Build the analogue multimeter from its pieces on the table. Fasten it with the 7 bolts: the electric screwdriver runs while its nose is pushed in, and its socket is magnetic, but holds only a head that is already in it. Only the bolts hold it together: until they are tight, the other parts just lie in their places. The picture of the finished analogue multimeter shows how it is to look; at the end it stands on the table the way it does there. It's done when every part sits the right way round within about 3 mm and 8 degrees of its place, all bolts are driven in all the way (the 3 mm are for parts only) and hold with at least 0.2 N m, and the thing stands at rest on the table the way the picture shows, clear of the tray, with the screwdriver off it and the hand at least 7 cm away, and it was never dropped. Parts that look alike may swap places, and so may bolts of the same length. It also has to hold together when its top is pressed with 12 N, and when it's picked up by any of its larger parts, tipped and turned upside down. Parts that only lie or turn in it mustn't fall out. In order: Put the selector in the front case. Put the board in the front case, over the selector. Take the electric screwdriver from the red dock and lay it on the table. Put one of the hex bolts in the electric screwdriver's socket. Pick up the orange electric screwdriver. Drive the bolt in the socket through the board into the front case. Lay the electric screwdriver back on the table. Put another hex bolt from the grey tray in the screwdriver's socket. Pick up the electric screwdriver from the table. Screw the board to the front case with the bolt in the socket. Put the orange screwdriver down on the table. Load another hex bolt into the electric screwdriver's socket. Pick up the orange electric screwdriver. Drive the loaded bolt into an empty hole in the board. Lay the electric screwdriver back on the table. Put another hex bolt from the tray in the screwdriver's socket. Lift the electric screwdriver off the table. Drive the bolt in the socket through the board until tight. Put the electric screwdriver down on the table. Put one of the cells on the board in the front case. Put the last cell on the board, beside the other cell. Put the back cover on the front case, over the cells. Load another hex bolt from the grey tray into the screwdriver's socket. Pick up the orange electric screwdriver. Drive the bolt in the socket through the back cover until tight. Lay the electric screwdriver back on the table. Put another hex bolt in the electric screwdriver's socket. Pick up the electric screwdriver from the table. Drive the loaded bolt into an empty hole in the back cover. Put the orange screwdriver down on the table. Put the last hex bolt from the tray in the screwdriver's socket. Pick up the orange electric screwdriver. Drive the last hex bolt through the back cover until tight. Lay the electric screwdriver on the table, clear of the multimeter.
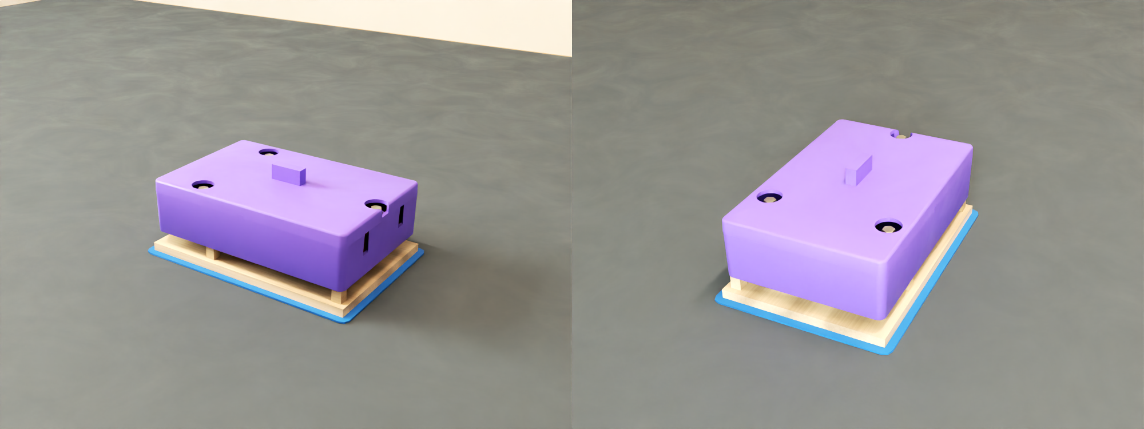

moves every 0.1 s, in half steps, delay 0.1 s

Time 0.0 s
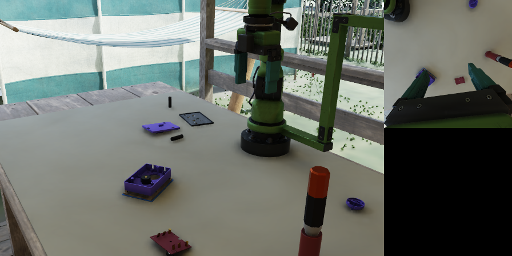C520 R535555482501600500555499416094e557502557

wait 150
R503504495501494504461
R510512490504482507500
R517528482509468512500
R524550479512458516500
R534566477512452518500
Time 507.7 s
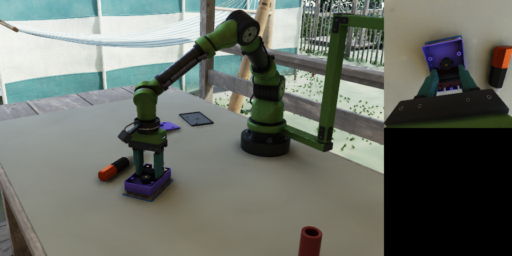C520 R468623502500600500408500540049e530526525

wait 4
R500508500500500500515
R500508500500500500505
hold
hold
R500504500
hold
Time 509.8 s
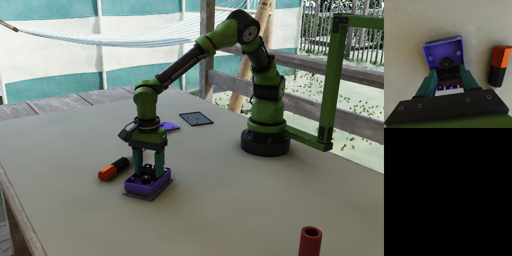C520 R468622502500600500408500540054e531525525

R500484498
hold
hold
hold
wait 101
R496494509500500500470
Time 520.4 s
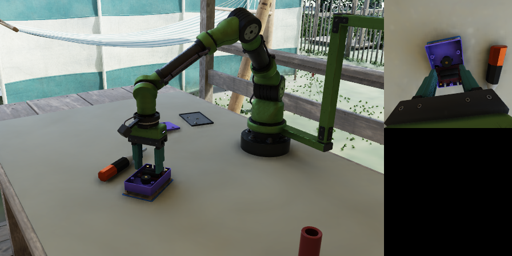C520 R468619502500600500408501540054e532524526

R487482527498502502500
R478476550498506502500
R472480571498508500500
R470486588498510500500
R470494598498512502500
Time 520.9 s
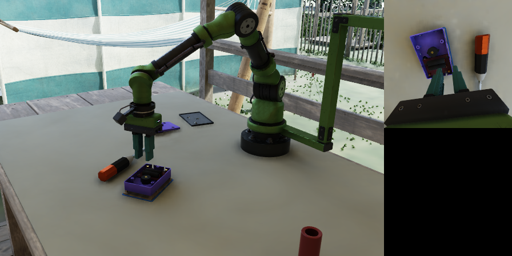C520 R463615514499600498410500544024e530521530

R474498601498512502500
R481498602498512500500
R485498601500512500500
R488502601500512500500
R492502598498514500500
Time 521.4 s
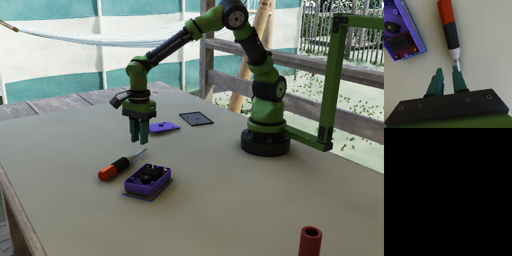C520 R457614542498600497415500553024e526517540

R496500599498514500500
R500502598500512500500
R506504597500512500500
R510504598498514500500
R513506600498514500500
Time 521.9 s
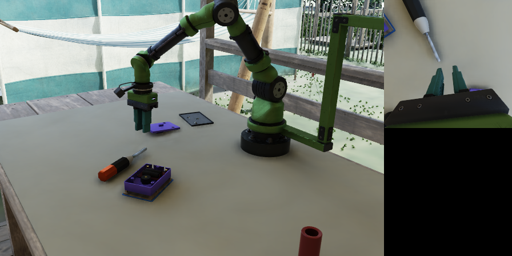C520 R457615568497600496423500563024e521516550

R514506597500514500500
R520504594500516500500
R524504595498516500500
R524508597498516502500
R526512595500516502500
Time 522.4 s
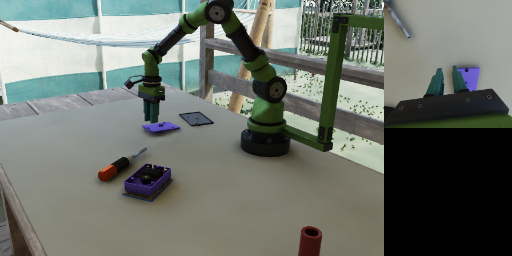C520 R462616595496600494432501574024e518515560

R529512588500514502500
R526512574500512502500
R518516556500510502500
R511514534500508502500
hold
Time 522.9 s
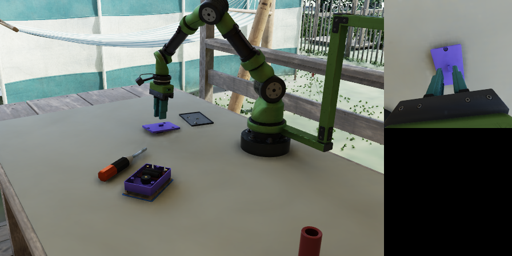C520 R468620614493600495441500581024e514517570

R500500502500500500500
hold
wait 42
R500502500
R500508500
R500518500
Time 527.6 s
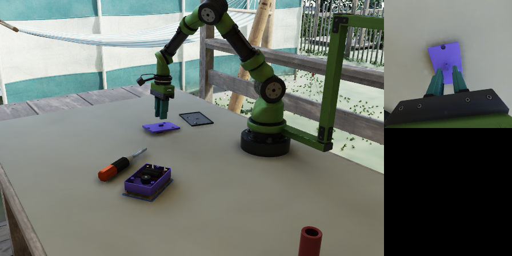C520 R468621615493600495442500581024e513517571

R500524500
R500524498500498500500
R499524496
R500524498
R500518498
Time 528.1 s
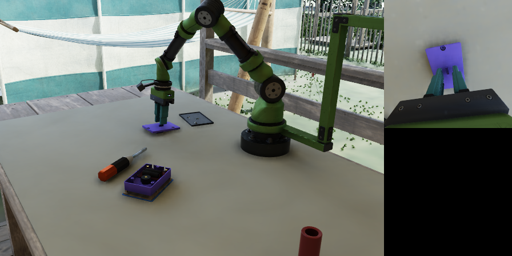C520 R468626615493600495441500581024e511520571

hold
hold
R500498500500500500476
hold
hold
hold
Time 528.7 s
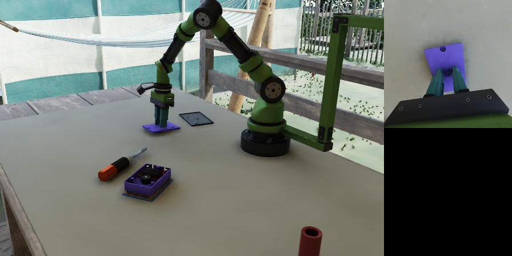C520 R468628614493600495441500581017e510521572

hold
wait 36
R500498500
R498478498500498500500
R495460495500492500500
R485460487500478502500
